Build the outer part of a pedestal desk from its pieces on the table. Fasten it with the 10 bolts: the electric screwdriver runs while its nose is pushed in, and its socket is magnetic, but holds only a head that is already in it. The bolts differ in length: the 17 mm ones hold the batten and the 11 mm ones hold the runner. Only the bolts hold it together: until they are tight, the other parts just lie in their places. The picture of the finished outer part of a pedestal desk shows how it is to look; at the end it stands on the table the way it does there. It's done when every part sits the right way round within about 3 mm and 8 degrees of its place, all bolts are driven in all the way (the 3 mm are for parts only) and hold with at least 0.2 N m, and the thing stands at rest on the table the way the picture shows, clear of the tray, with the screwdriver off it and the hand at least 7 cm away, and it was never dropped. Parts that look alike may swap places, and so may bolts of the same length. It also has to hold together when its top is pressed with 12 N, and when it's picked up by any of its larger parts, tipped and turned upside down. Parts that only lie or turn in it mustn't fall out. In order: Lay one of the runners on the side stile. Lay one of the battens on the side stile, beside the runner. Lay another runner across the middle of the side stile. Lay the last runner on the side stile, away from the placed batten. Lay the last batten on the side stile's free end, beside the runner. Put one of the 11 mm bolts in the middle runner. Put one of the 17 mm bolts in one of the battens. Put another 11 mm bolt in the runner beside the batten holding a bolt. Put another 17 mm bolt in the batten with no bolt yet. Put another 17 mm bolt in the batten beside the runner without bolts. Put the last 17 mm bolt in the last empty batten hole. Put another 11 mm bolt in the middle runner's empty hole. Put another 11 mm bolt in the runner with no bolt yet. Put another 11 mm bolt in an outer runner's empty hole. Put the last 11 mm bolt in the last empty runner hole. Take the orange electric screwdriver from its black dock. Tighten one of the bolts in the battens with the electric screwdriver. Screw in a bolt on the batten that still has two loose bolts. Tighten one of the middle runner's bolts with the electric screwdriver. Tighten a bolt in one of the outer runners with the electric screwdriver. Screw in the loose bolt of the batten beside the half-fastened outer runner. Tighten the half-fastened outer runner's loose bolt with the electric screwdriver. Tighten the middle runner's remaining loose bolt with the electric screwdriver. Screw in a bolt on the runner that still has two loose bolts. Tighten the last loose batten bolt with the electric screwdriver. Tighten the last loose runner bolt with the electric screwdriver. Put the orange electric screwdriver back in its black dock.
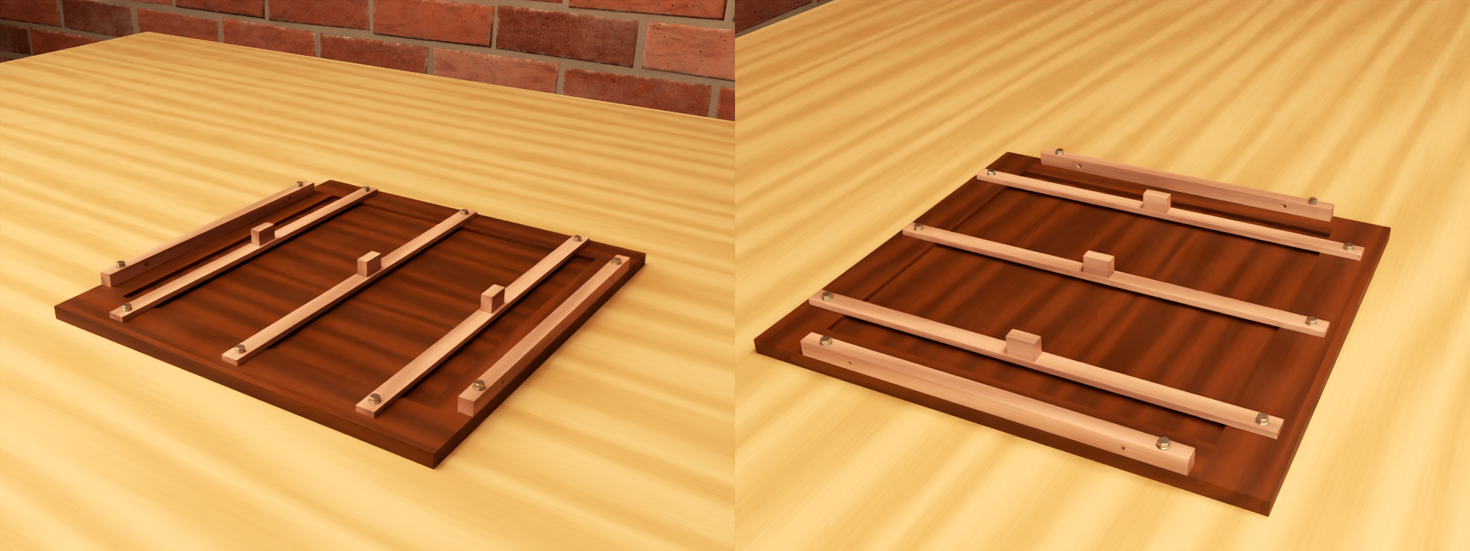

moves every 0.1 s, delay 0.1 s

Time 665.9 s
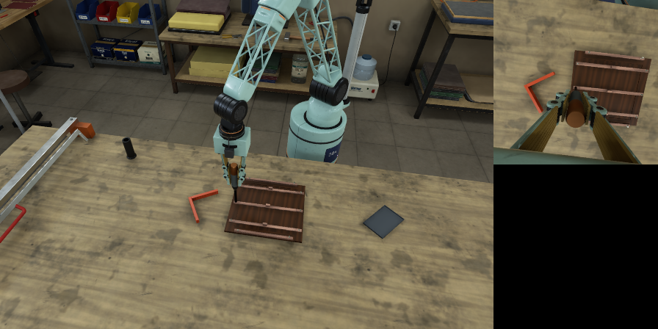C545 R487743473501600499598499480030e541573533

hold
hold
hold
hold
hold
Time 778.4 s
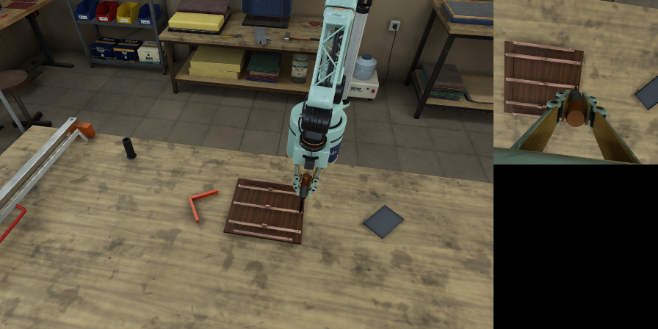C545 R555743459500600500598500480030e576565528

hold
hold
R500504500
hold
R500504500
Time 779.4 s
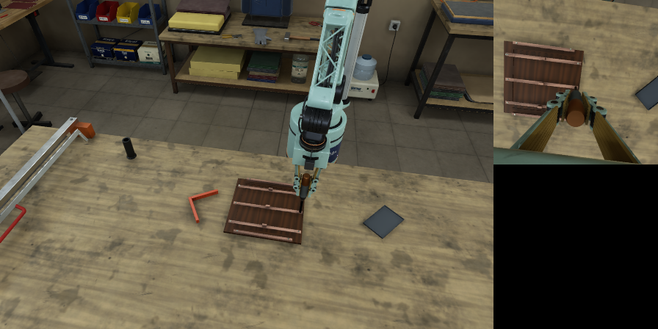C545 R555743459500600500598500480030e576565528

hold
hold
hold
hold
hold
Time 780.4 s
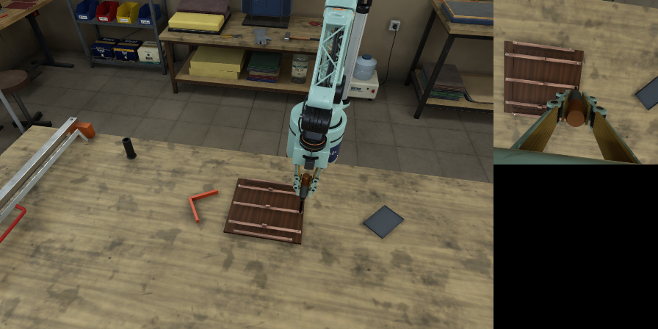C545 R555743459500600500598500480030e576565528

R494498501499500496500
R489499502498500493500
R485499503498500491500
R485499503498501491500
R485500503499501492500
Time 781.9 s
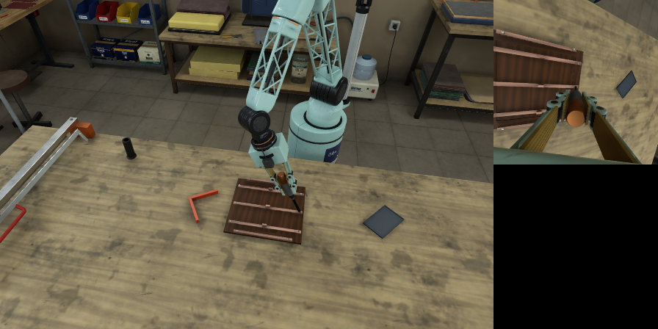C545 R539743462540591492590459482030e548573527

hold
hold
hold
hold
hold
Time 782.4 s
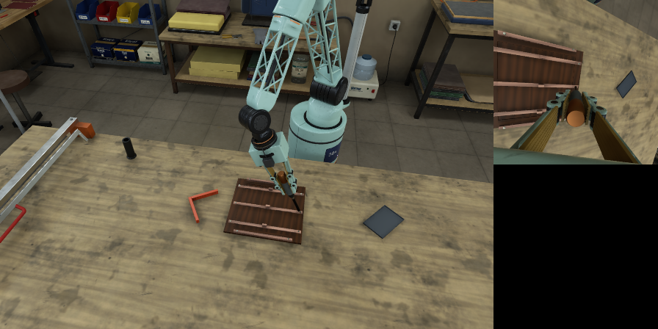C545 R539743462539592492590460482030e548572527

hold
hold
hold
hold
hold
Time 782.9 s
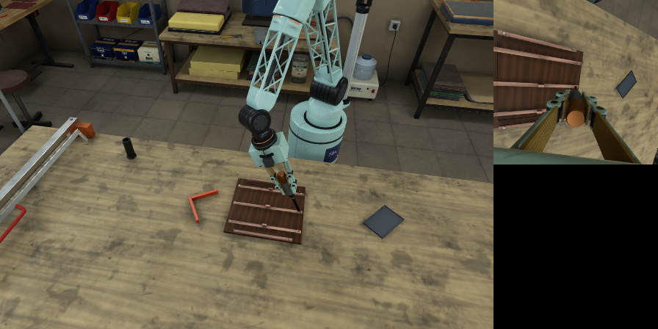C545 R539743462539592492590460482030e548572527

hold
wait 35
R500496500
R500490500
R501482504502500500500
R503476508504500501500
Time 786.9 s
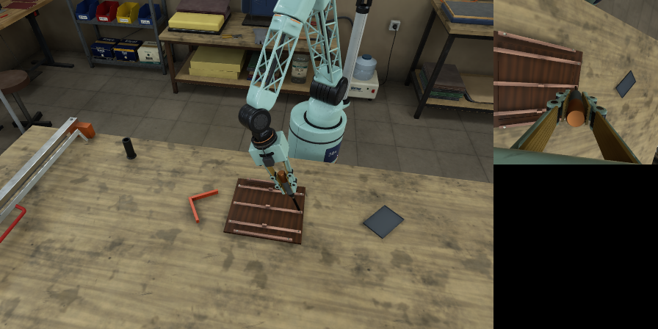C545 R539740462539592492590460482030e550571529

R506477519506499503500
R508484532508498504500
R509495535509498504500
R510506528509498504500
R509512517507498503500
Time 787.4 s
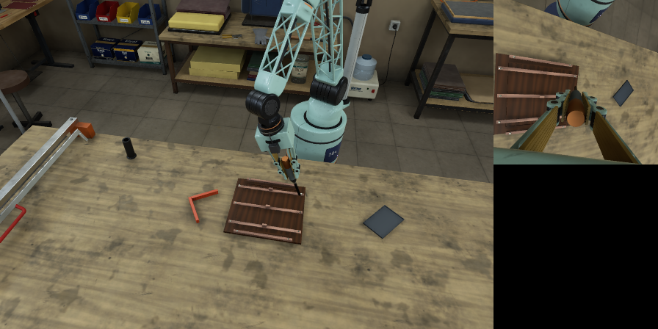C545 R542733474534594501592467480030e558565537

R506512507505499501500
R503508502
hold
hold
R500499500499500500500
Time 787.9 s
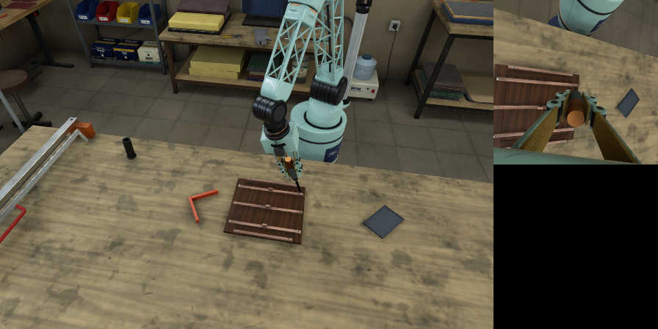C545 R545738478532594509593470479030e558566534

hold
hold
hold
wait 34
R500501501
R501503502
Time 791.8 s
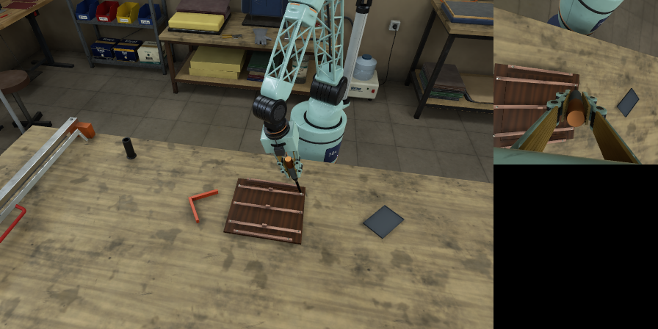C545 R545738479532594508593470479030e558566534

R502505502
R502507503
R502507502
R502506501
R502504500
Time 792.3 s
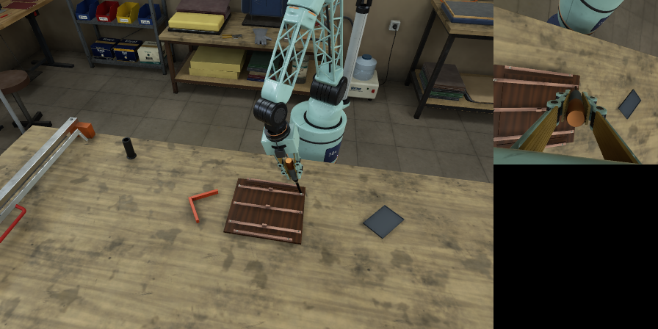C545 R546742480532594508593470479030e557567532

R501503500
hold
hold
hold
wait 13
R499498500500500499500
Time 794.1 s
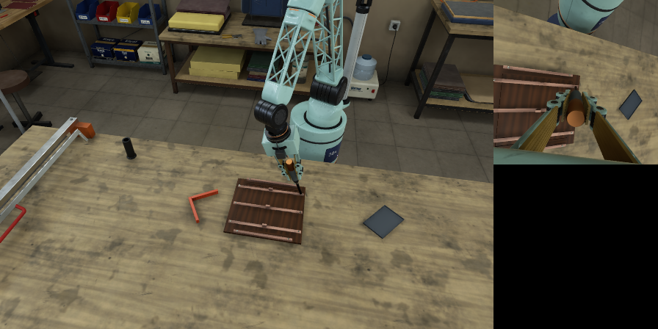C545 R546743480532594508593470479030e557568532

hold
hold
hold
hold
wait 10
R501501500
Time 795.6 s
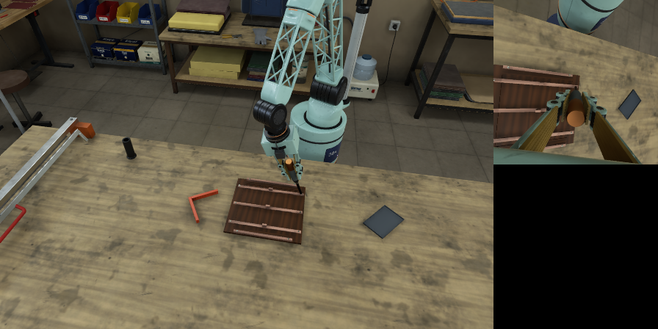C545 R546742480533594508593470479030e557568532

R502504500
R502505500
R501504501
R501502501
R499499501
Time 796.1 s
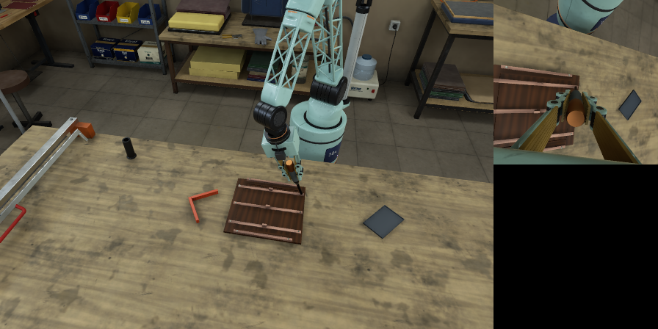C545 R547744480533594508593469479030e556568530

hold
R500499500
hold
hold
hold
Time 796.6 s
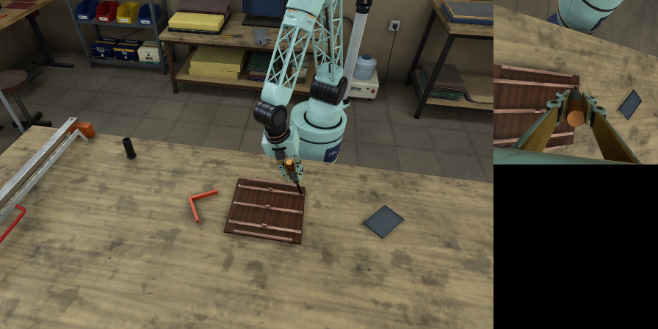C545 R547743480533594508593470479030e556568531

hold
hold
hold
hold
hold
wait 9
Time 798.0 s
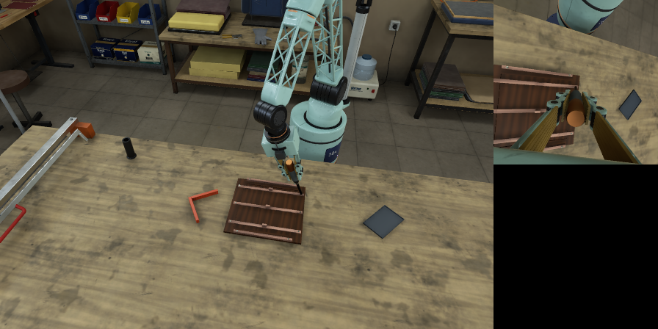C545 R547743480533594508593469479030e556568531

hold
hold
hold
hold
hold
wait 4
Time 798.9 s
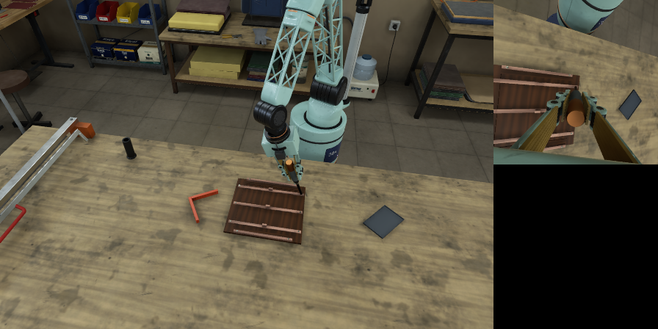C545 R547743480533594508593469479030e556568531

hold
hold
R502498501500500502500
R507496502499500506500
R511495503498500509500
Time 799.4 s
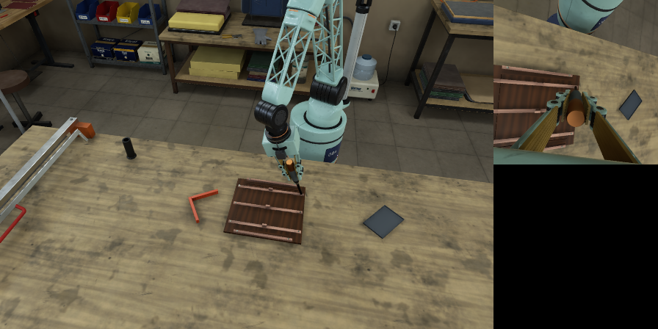C545 R547743480531595508593471479030e557568531

R512495503497500510500
R512495503497500509500
R512496503498500508500
R512497503498500508500
R512498503498500508500
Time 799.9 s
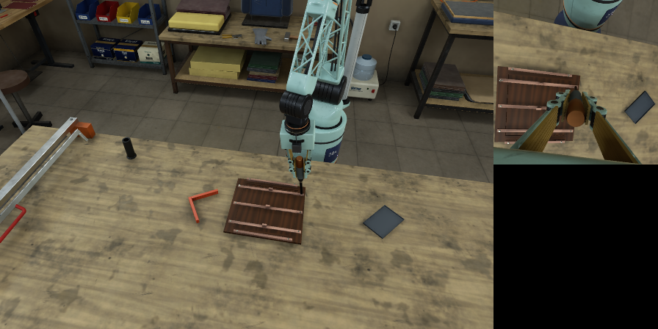C545 R554741482514599503597487480030e570562540

R512498504498500508500
R512498503498500508500
R510498503498499506500
R504500501
R500501501
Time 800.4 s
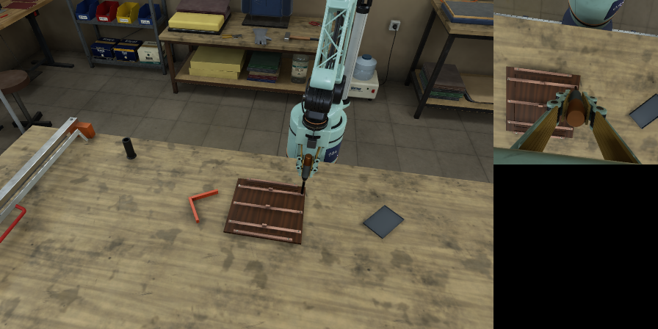C545 R560741483499600499598501481030e581558546

hold
R500500500
hold
hold
hold
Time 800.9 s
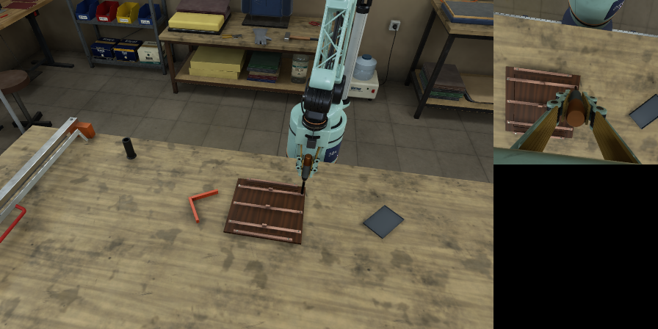C545 R559741483500600499598500481030e581558546

hold
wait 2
R500502500
R500503500
R500504500
R500504500
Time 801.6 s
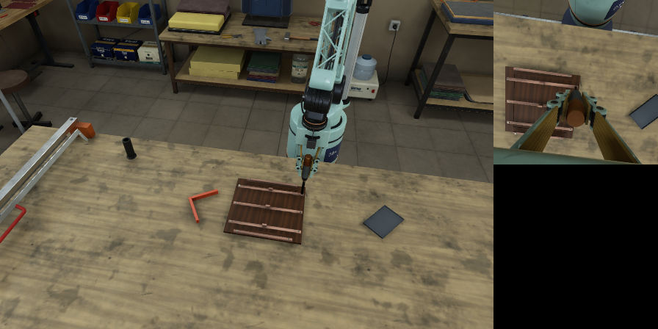C545 R559742483500600499598500481030e580558545

hold
hold
hold
hold
hold
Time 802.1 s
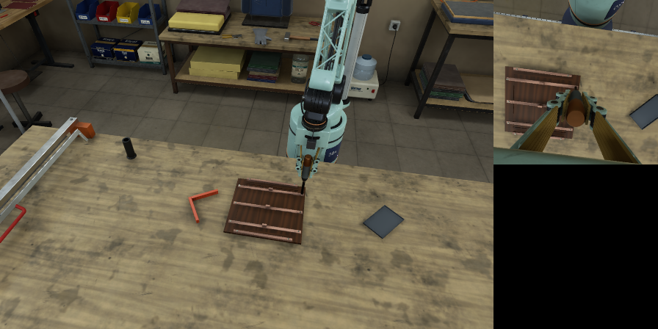C545 R559742483500600499598500481030e580558545

hold
hold
hold
hold
R500500500
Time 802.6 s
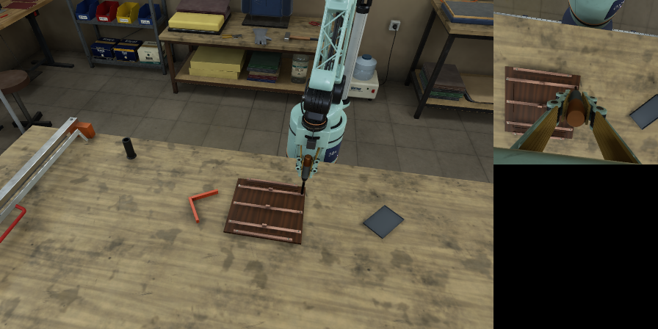C545 R559742483500600499598500481030e580558545

R500498500
hold
hold
hold
hold
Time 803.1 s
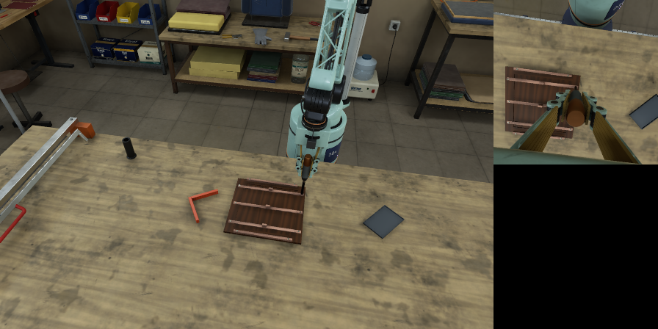C545 R559741483500600499598500481030e580558545

hold
hold
hold
hold
hold
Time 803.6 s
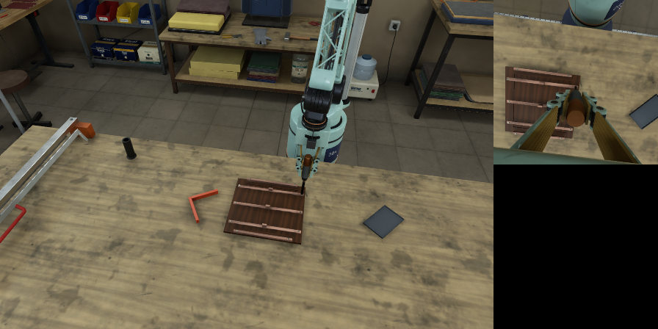C545 R559741483500600499598500481030e580558545

hold
hold
hold
hold
hold
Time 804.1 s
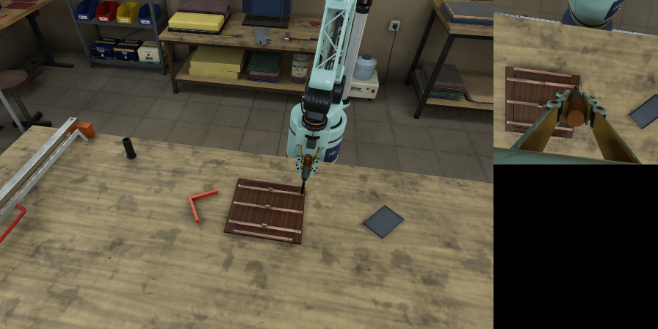C545 R559741483500600499598500481030e580558545

hold
hold
hold
hold
hold
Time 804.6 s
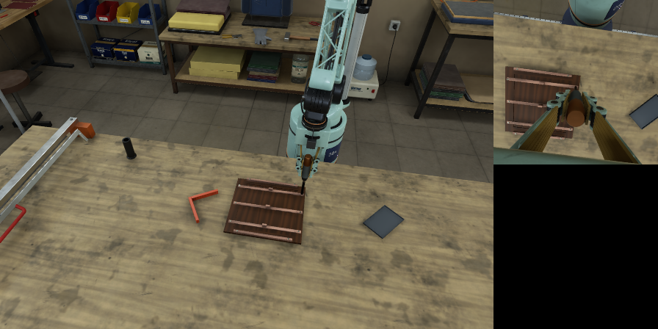C545 R559741483500600499598500481030e580558545

hold
hold
hold
hold
hold
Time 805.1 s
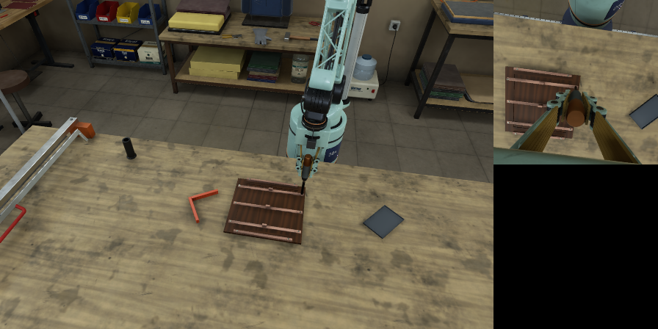C545 R559741483500600499598500481030e580558545

hold
hold
hold
hold
hold
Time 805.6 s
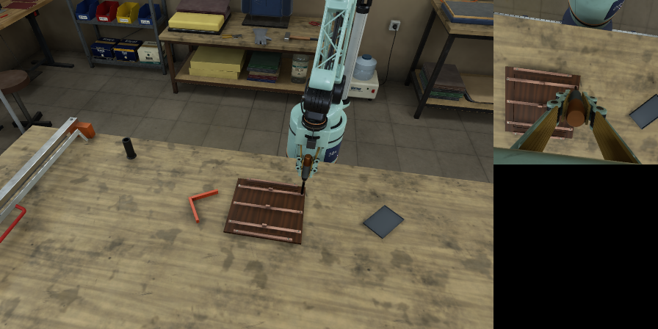C545 R559741483500600499598500481030e580558545

hold
hold
hold
hold
R500501500
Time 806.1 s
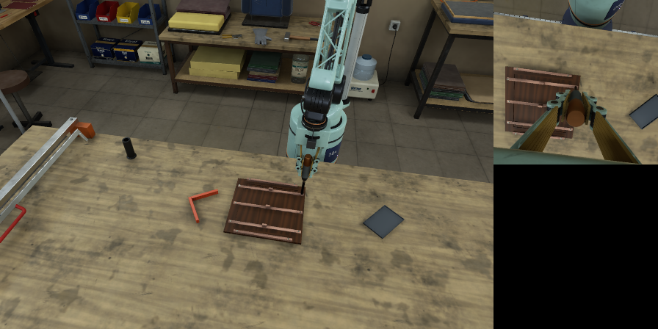C545 R559741483500600499598500481030e580558545

R500503500
R500505500
R500505500
R500504500
hold
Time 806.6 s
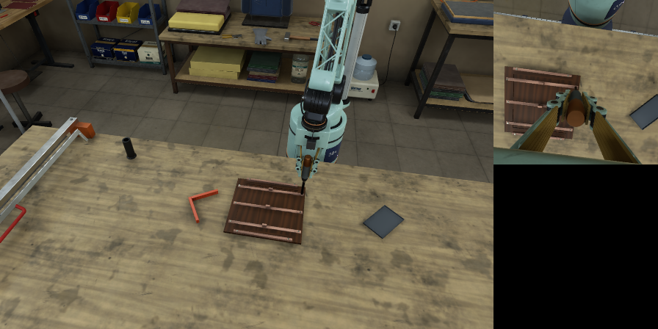C545 R559742483500600499598500481030e580559544

hold
R500504500
hold
hold
hold
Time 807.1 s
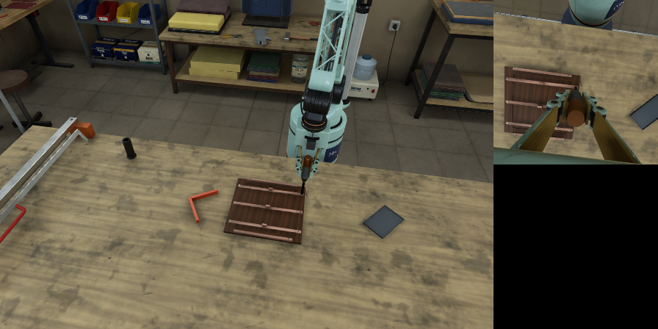C545 R559743483500600499598500481030e580559544

hold
hold
R500504500
hold
hold
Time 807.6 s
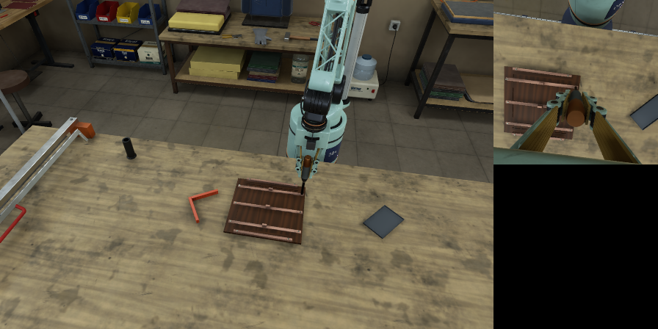C545 R559743483500600499598500481030e580559544

hold
hold
R501504500
hold
hold
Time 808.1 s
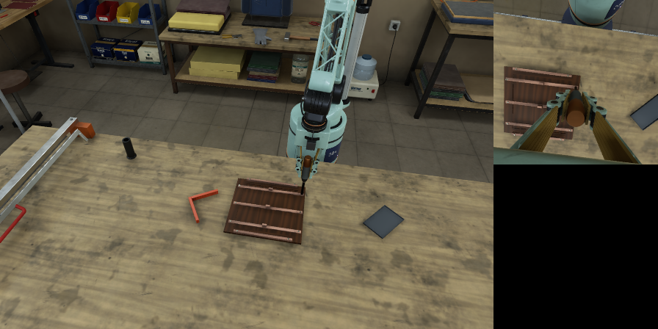C545 R559743483500600499598500481030e580559544

hold
hold
hold
R500504500
hold
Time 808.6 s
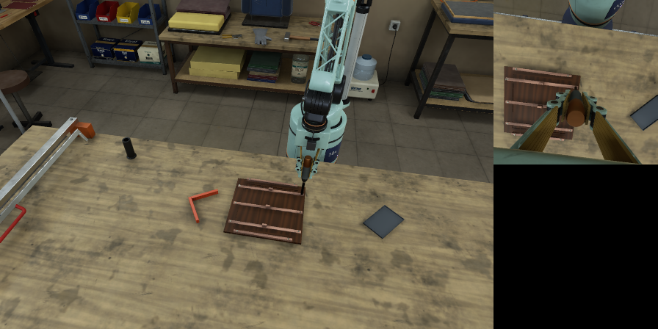C545 R559743483500600499598500481030e580559543

hold
hold
R500504500
hold
hold
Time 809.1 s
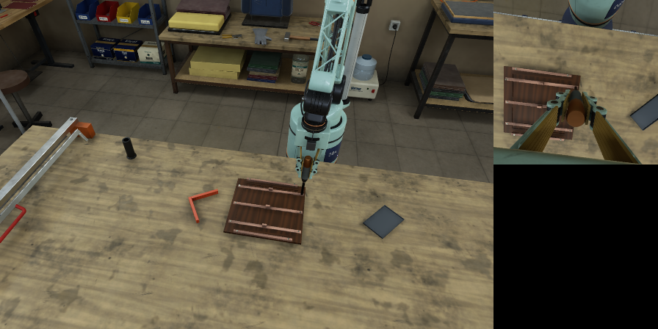C545 R559743483500600499598500481030e580559543

hold
hold
hold
R500505500
hold
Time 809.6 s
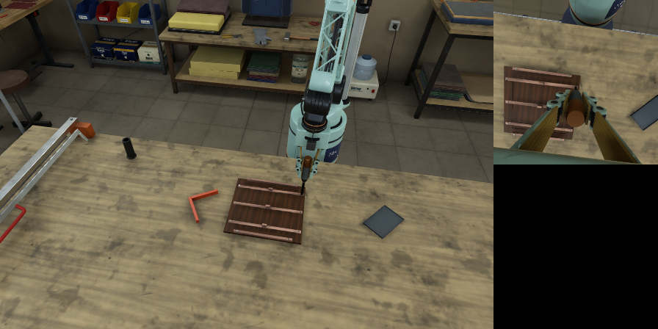C545 R559743483500600499598500481030e580559543

hold
hold
hold
hold
hold
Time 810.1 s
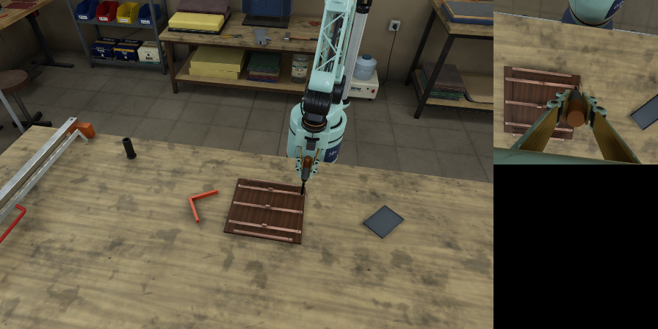C545 R559743483500600499598500481030e580559543

hold
R501502500
R501499500
R497498501500500498500
R492500502499500494500
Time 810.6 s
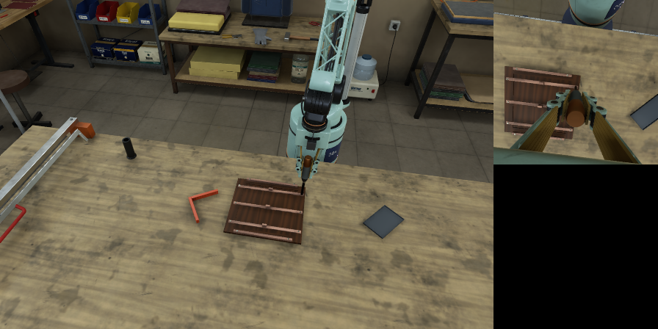C545 R559742483500600499598499481030e580559544

R488502503499501491500
R486502504499501491500
R485502504498500492500
R485503504499500492500
R486503503499500493500
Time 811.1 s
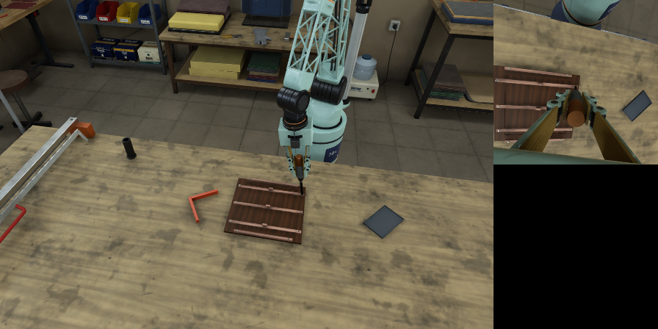C545 R552743484521598495596479481030e567561543

R486503504498500493500
R487503505498501493500
R487503502498501493500
R489503502499500494500
R491503502499500496500
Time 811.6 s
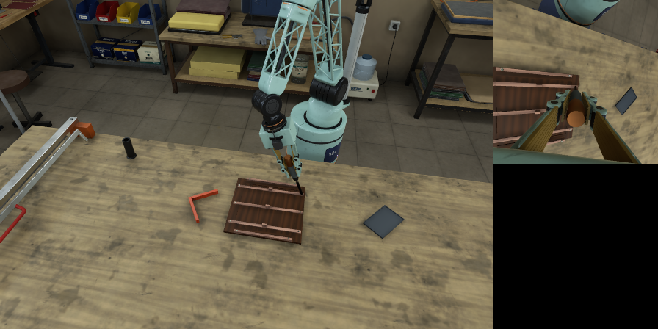C545 R546744486536593492591463482030e555565541

R494500501499500498500
R496496500
R498495500
hold
hold
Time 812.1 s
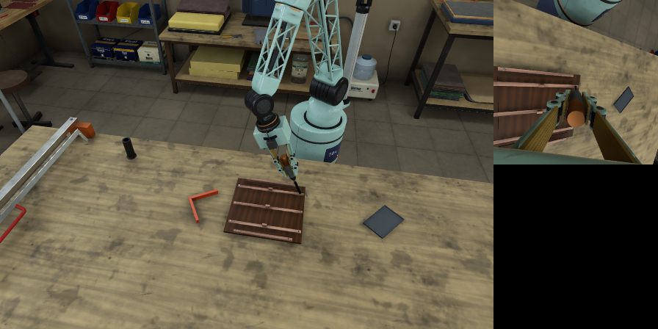C545 R543744486539592491590460482030e551566540

R500499500500500499500
hold
hold
hold
hold
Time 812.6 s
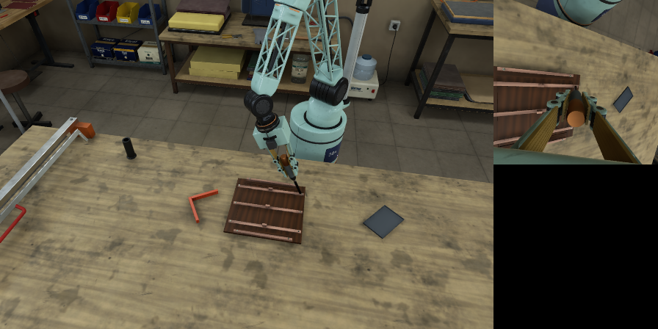C545 R543744486540591491590459482030e550566540

hold
hold
hold
hold
hold
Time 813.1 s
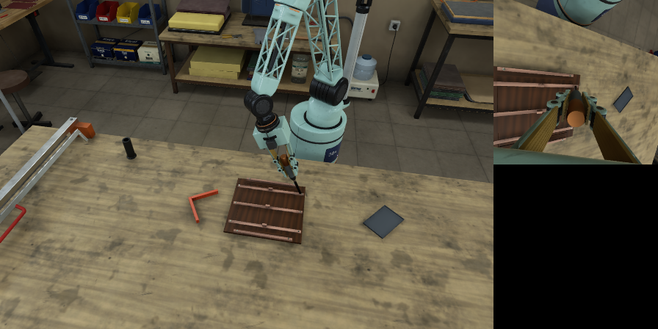C545 R543744486540591491590459482030e550566540

hold
hold
hold
hold
hold
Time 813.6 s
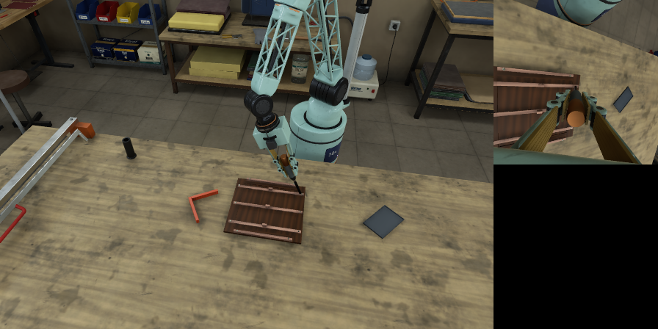C545 R543744486540591491590459482030e550566540

hold
hold
hold
hold
hold
